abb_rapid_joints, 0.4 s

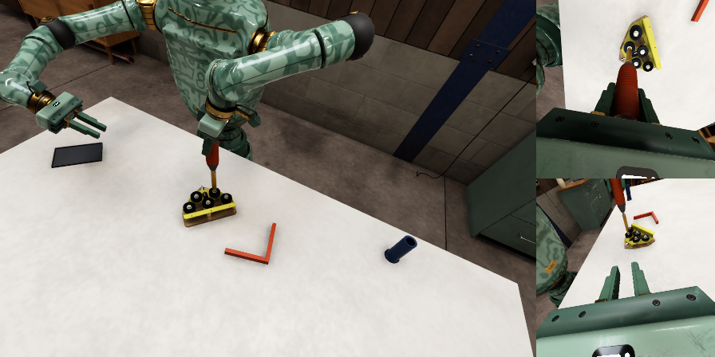R joints 87 37 -83 76 -60 83 -108, 534 -75 198, -28 86 -42, 95 30 -2, 22. L joints -23 128 35 119 -77 70 125, 444 245 241, 5 -22 -97, 98 18 1, 36. Torso joints 254. Base. Camera 851 551 711, -63 -20 -75, -44 88 14
T_ROB_R: MoveAbsJ [87.3,37.3,-82.6,76.0,-59.9,83.5,-107.9], vmax, fine, tool0;
T_ROB_R: g_MoveTo 21.5;
T_ROB_L: MoveAbsJ [-23.5,128.1,35.2,119.4,-76.7,69.9,125.1], vmax, fine, tool0;
T_ROB_L: g_MoveTo 36.2;
Set_torso [254.0];
Set_base [0.0,0.0,0.0];

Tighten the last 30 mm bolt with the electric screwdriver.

T_ROB_R: MoveAbsJ [87.3,37.3,-82.7,76.1,-60.0,83.5,-107.9], vmax, fine, tool0;
T_ROB_L: MoveAbsJ [-23.8,128.0,34.9,119.6,-77.0,69.3,125.4], vmax, fine, tool0;
T_ROB_L: g_MoveTo 26.7;
Set_base [0.0,0.1,0.0];
